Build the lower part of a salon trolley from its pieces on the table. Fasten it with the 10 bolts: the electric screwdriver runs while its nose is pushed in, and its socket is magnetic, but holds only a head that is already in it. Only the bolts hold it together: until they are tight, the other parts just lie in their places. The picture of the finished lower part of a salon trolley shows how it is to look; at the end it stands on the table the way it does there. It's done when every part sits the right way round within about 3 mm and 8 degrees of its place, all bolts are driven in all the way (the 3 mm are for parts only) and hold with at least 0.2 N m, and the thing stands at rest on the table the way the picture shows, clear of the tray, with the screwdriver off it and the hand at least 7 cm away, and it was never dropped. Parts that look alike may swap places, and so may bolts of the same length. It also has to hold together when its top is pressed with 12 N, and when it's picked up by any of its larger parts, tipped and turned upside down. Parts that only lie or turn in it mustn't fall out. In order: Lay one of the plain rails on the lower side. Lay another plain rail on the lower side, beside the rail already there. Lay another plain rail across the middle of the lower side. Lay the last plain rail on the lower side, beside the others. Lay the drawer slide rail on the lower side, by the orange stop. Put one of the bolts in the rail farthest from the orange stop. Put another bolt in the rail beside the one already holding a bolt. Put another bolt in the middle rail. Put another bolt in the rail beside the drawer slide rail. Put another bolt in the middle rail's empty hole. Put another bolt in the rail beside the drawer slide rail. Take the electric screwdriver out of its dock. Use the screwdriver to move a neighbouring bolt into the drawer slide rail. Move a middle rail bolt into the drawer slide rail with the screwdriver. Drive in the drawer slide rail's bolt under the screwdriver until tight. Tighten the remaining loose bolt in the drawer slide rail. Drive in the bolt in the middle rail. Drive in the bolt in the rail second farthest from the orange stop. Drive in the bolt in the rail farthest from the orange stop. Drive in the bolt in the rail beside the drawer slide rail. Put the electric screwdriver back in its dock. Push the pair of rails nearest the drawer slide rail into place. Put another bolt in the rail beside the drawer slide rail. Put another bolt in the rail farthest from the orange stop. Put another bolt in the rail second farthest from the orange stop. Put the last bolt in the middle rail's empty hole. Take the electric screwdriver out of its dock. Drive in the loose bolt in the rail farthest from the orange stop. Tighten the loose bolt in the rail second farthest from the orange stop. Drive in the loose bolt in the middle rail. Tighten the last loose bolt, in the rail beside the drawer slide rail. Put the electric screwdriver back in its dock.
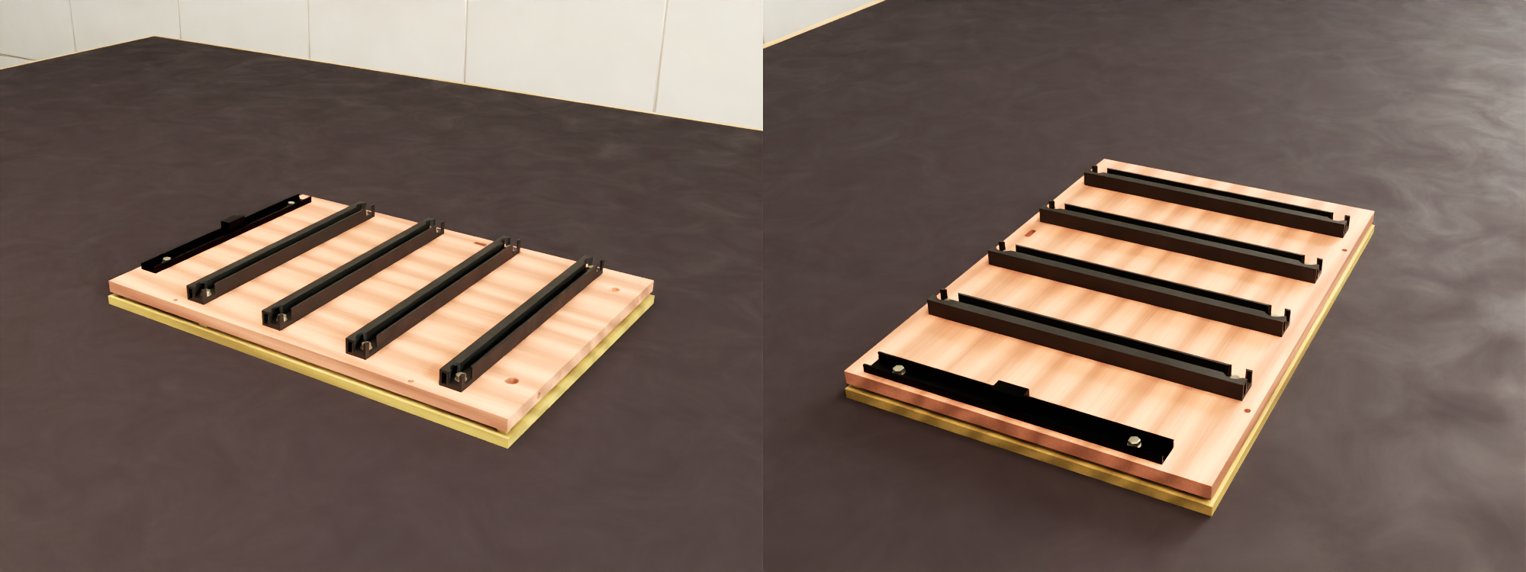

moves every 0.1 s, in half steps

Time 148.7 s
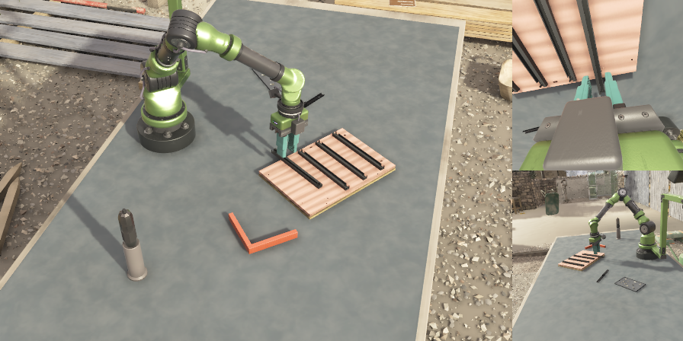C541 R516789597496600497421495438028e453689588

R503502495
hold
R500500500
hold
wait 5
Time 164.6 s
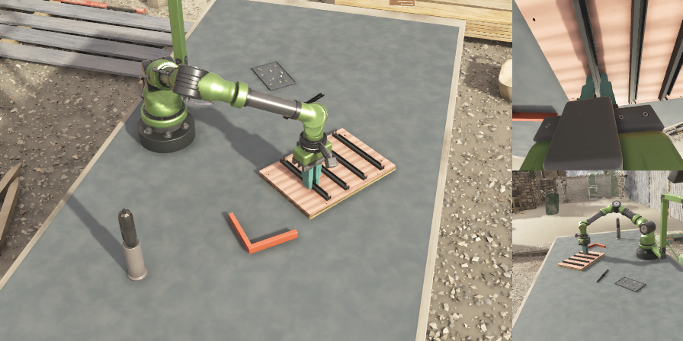C541 R531796572500600501579500561014e458712570

R499500498
R501500497
R501502497
R502502499
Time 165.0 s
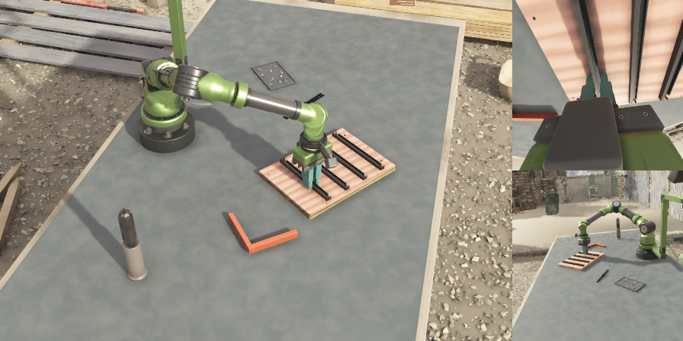C541 R531796572500600501579500561014e458712570

R501502502
hold
R501502502
R500502500
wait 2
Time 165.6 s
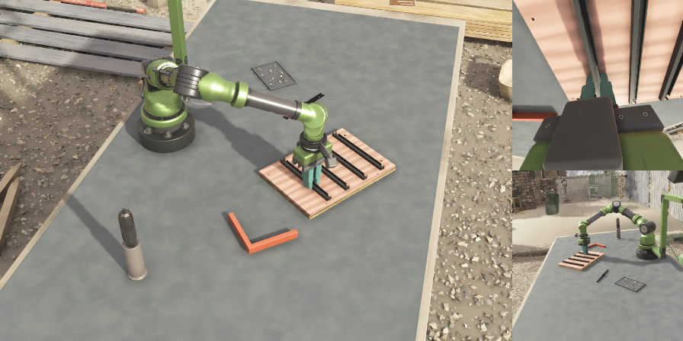C541 R531796572500600500579500561014e458712570

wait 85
R500502500501500502515
hold
hold
hold
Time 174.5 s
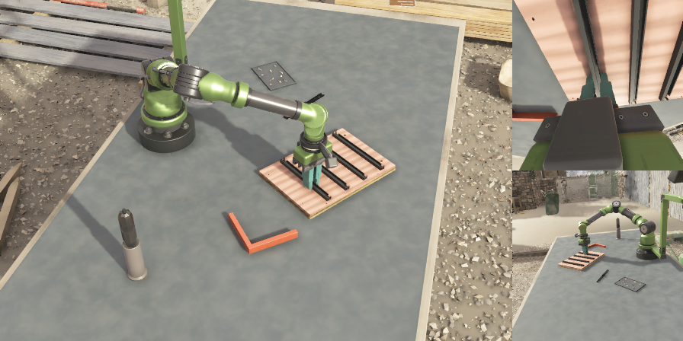C541 R531796572500600500579500561015e458712570

hold
hold
hold
R500492500
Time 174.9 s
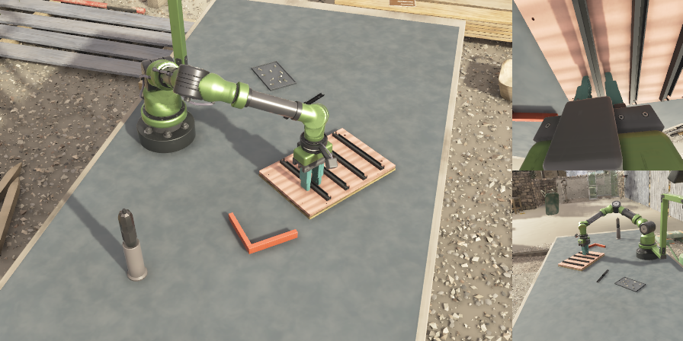C541 R531796572499600501579500561029e458712570

R500482500
R502468506500502500500
R503458518500508500500
R509456541500522500500e502476514
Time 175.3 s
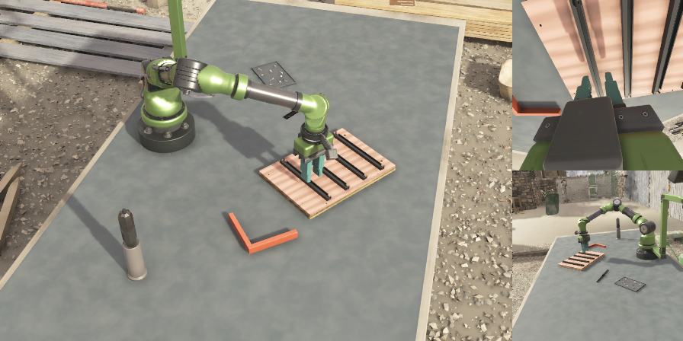C541 R532789575500600501582500557029e457709572

R514464565500538500500
R520476586500550500500
R522484600500556500500
R523490608500560500500e537488532
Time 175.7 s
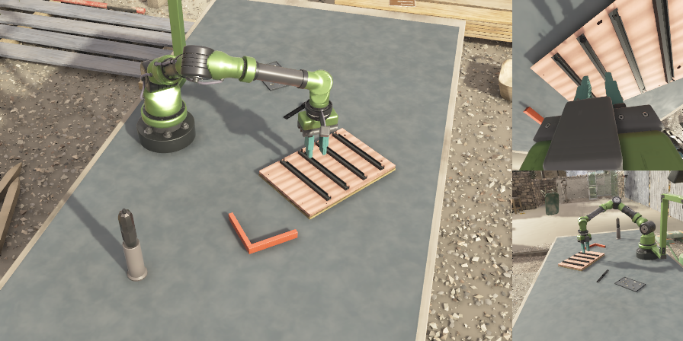C541 R536784593500600500597500524029e462704578

R522496611500560500500
R521498609500560500500
R520500607500562500500
R524504606502562499500e548504542
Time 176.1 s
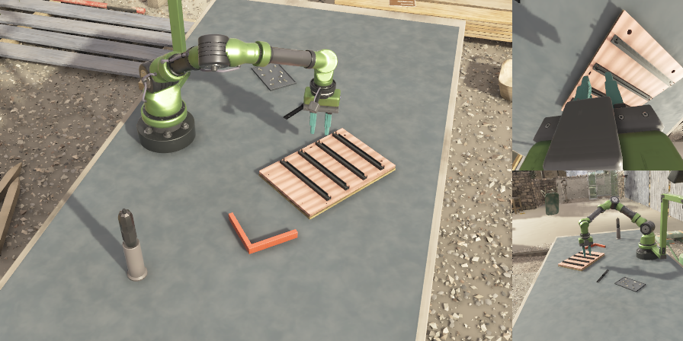C541 R540784617499600499598500479029e471702586

R526508605502560499500
R524516604500560500500
R522524604500558500500e553518551
R518530586500548500500
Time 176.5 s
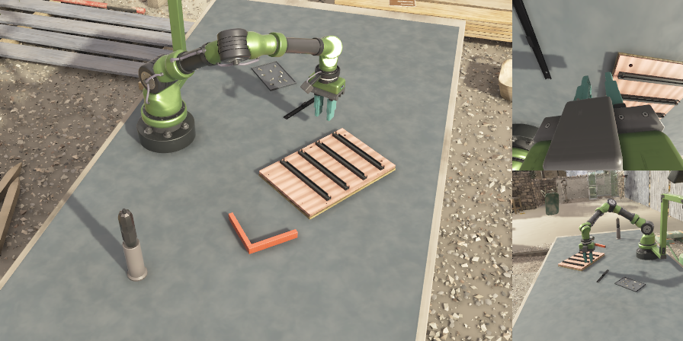C541 R544787636499600499583500445029e482704597

R513536563502534499500
R509532535502520499500
R502526514
R501516502500502500500
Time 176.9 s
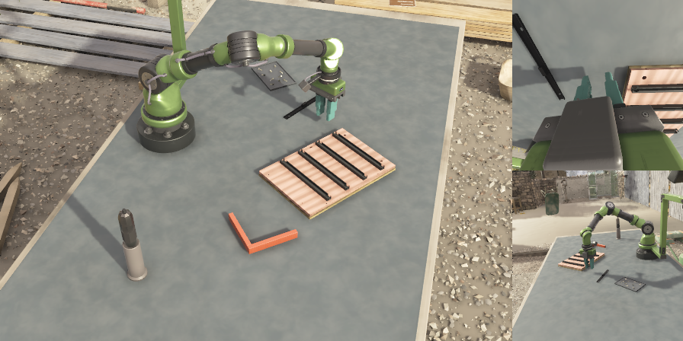C541 R546794645499600500573501431029e488709602

hold
hold
hold
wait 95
R495500506
